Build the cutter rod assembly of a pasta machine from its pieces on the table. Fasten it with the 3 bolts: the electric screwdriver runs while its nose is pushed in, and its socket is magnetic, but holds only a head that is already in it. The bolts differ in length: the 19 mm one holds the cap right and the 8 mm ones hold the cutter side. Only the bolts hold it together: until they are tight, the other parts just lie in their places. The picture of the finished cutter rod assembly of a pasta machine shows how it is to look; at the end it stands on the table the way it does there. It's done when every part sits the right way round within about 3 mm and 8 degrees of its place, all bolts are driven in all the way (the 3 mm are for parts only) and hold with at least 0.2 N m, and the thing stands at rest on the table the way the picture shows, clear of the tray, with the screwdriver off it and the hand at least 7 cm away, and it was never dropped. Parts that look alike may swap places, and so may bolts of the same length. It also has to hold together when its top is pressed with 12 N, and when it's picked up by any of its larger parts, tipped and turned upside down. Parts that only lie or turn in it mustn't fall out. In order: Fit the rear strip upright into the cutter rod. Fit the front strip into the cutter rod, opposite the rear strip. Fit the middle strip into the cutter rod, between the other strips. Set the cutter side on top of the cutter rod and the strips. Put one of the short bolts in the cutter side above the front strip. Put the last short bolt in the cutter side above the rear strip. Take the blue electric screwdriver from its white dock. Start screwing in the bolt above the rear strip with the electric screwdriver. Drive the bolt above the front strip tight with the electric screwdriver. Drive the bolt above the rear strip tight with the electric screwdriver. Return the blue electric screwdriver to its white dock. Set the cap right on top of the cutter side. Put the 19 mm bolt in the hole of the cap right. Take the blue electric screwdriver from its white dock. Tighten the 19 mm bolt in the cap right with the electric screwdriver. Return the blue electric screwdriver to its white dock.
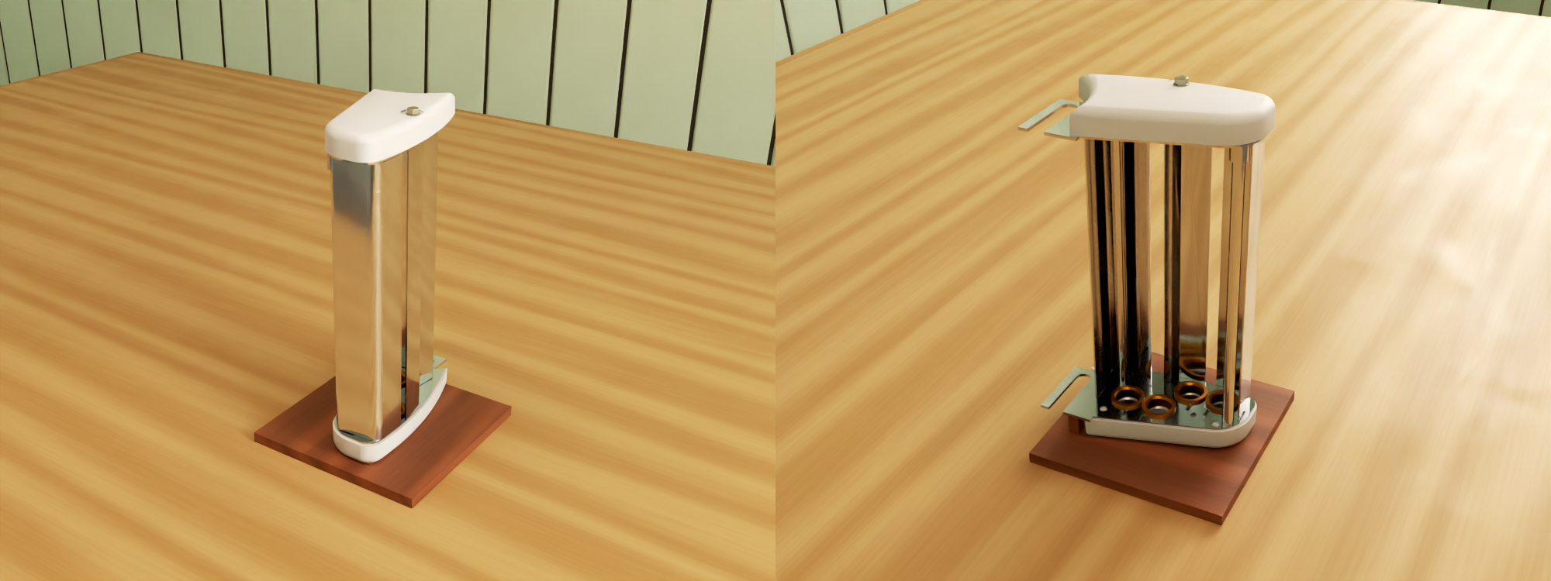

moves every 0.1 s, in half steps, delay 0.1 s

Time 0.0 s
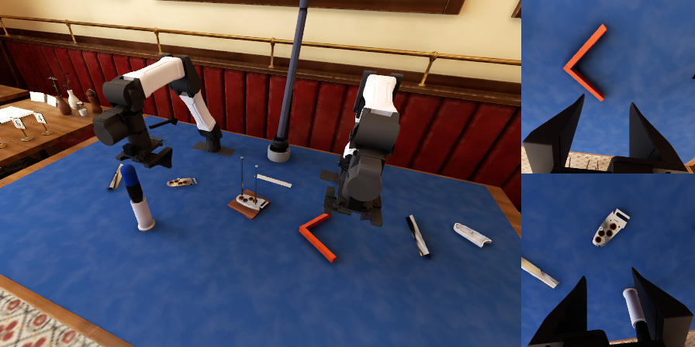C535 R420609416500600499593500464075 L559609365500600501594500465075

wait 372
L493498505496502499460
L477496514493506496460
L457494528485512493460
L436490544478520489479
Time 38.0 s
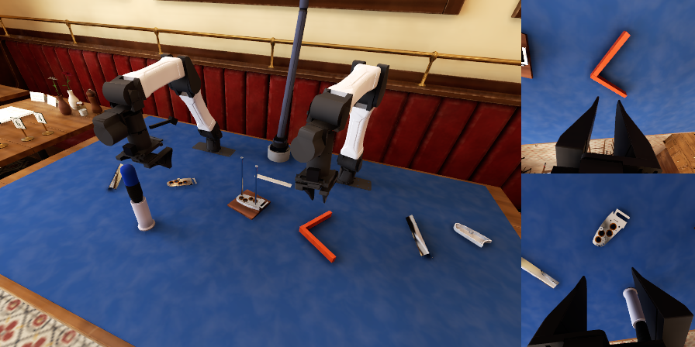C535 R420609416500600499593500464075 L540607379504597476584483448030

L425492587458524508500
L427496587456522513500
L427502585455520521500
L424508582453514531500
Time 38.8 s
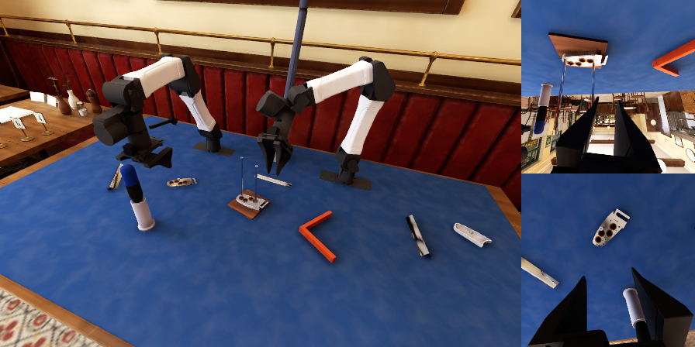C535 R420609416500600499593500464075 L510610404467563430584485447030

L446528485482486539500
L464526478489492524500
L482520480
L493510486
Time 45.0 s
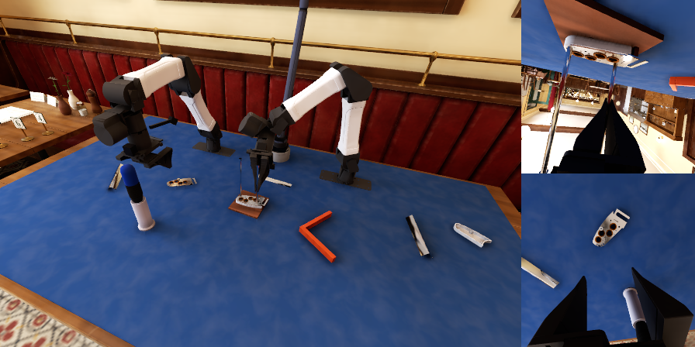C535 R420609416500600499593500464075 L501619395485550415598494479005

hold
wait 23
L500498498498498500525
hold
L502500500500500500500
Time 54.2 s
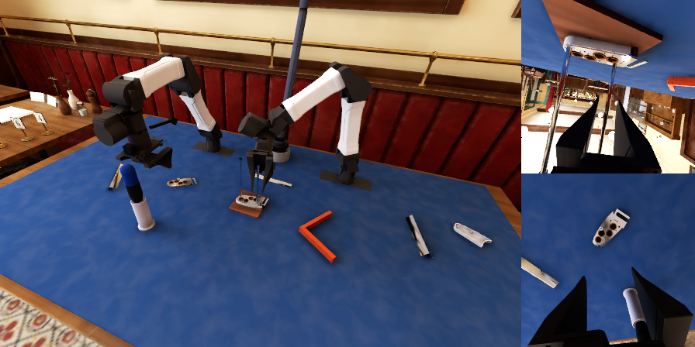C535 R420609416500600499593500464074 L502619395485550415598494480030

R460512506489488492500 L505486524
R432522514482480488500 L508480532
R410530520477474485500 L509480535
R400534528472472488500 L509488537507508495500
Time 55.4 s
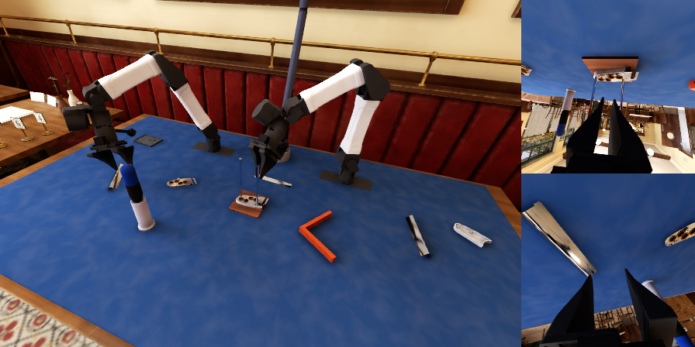C535 R373624434512588455599493513054 L502618413450572452566496425015

R450520524478486516500 L480474529493576515500
R465518513485490513500 L480468527488574520500
R473522505488492510500 L482464527483572523500
R484520501493496507500 L487460526478570526500
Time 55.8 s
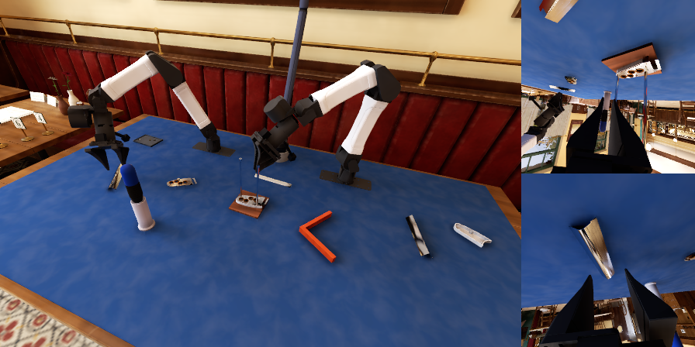C535 R365628439508583445598505521054 L499614418427565480524497403015

L488458526474568529500
L491454525471564533500
L493450525468562536500
L495446525464558537500
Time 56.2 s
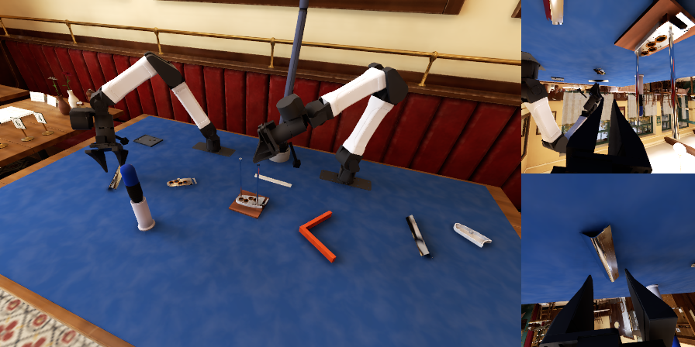C535 R363630439507582443597507522054 L497606423413549505484481403015

L499444526461556541500
L505446527461552541500
L508448530461550543500
L509454526464542537500
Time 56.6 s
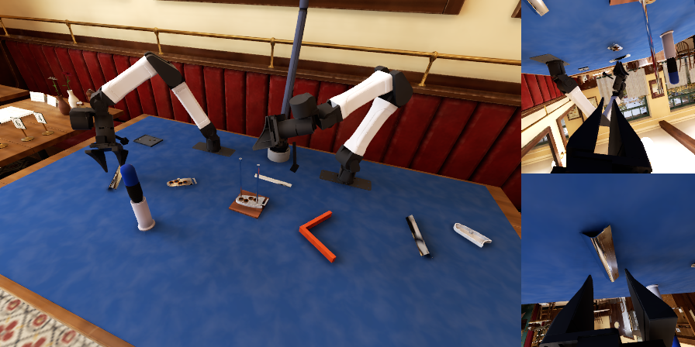C535 R363630439507582443597507522054 L497597428409531527460453421015

L510462522471532531500
L507474516479522522500
L506482511487516516500
L503488507492510511500
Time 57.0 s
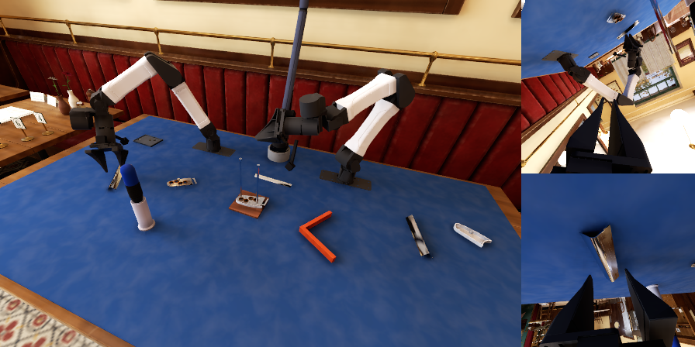C535 R363630439507582443597507522054 L499590432411520541457434439015

hold
hold
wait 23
R499504496
R502512492500500500500
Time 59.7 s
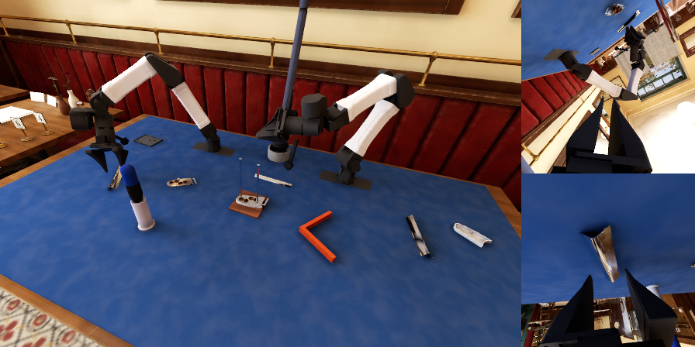C535 R363630439507582443597507522054 L499590432412519543457431441015

R503520486502500500500
R503524484
R501520486
hold
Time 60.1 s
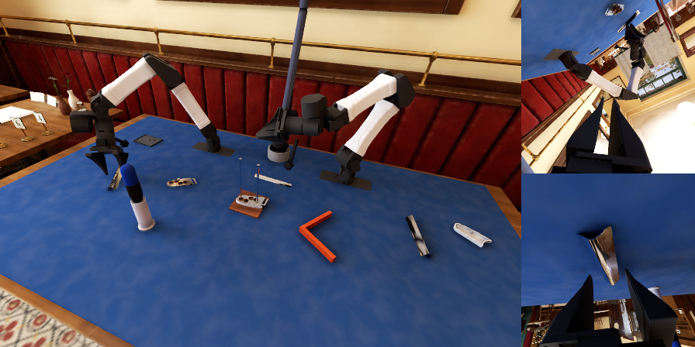C535 R364633436507582444597507522054 L499590432412519543457431441015

hold
R500504500
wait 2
R503510507504502499500
R505516513509502496500
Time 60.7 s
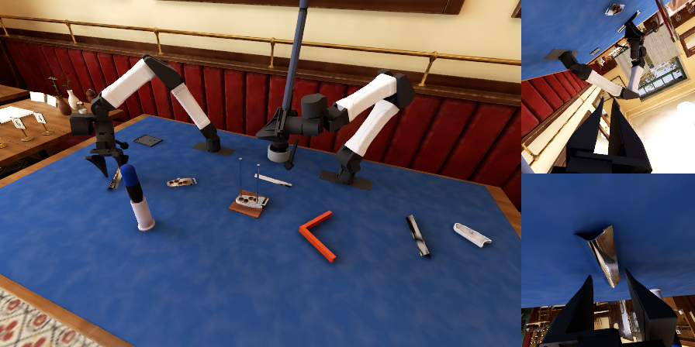C535 R364634436507582444597507522054 L499590432412519543457431441015

R509520518511502494500
R512522521513502495500
R512522521
R512520521511502494500
hold
R512520519
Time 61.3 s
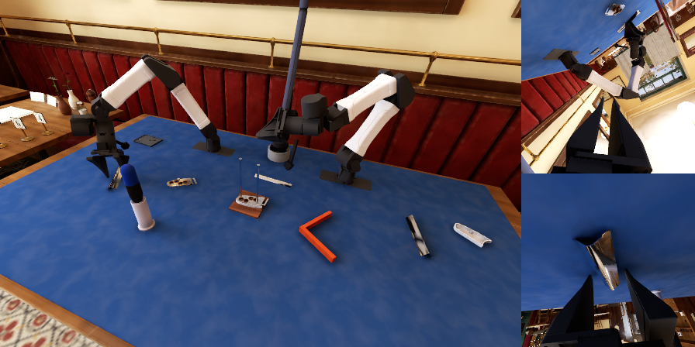C535 R364635437507584446597506522054 L499590432412519543457431441015

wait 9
R512520519511502494496
hold
R516520520512502492496
hold
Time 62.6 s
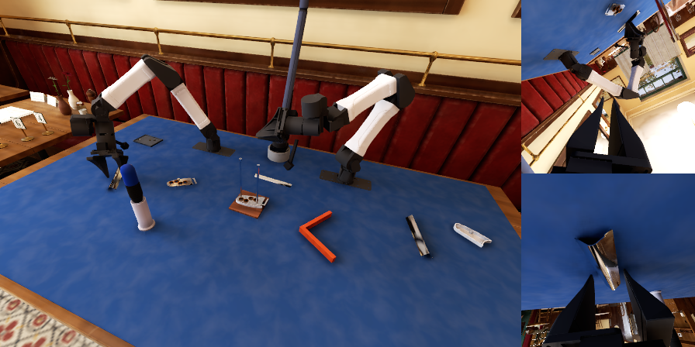C535 R364635437506584446597507522047 L499590432412519543457431441015

R516520520512504490496
hold
R518520520512502490496
hold
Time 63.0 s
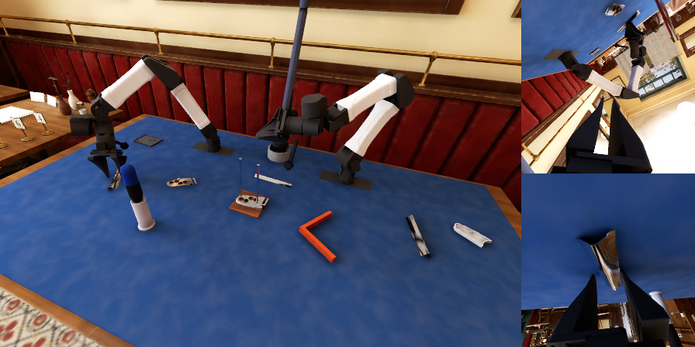C535 R363636437506584446597507522041 L499590432412519543457431441015

R518520520512502492496
hold
R518520520512502490496
hold
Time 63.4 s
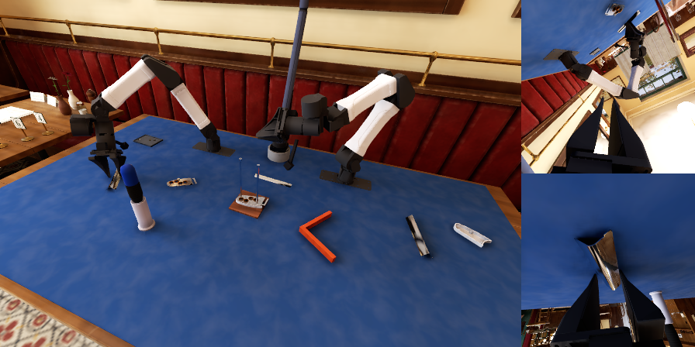C535 R363635437506584446597507522034 L499590432412519543457431441015

R518520520512502490496
hold
R518520520512502492496
hold
R520520521512502490496
R520520521512502490505
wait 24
R513514515507502493500 L494500507495506505500
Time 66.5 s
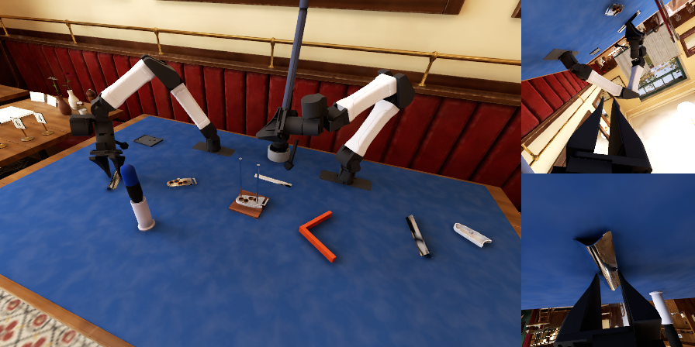C535 R363635437506584446597507522032 L499590432412519543457431441015

R504502503502500498500 L486508518488516510500
R501494496500498500500 L474514527485520513500
R503488496 L460516535485520513500
R506482499 L456514534488514510500
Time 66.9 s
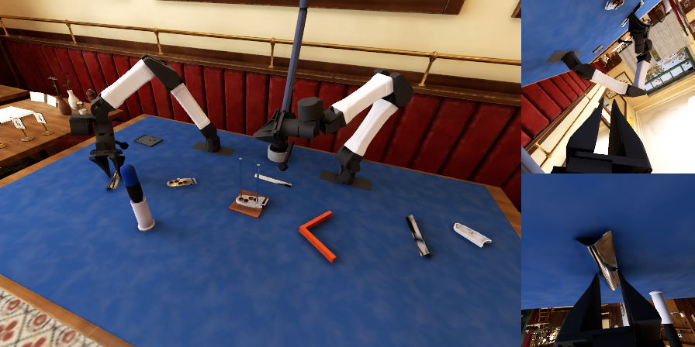C535 R363634436506583445597508523032 L495592437415517550456425451015

R508478500500498500500 L462512527493508507500
R515470497500494500500 L474504519497504504500
R524458491498490500500
R540450484498486500500
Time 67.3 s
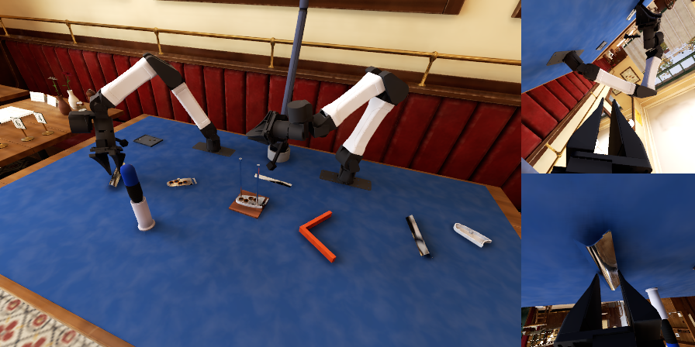C535 R366629435508584446596507526032 L490594441417516553456423455015

R557448479496482499500
R570450478496478499500
R580454480496474497500
R583458482496472497500
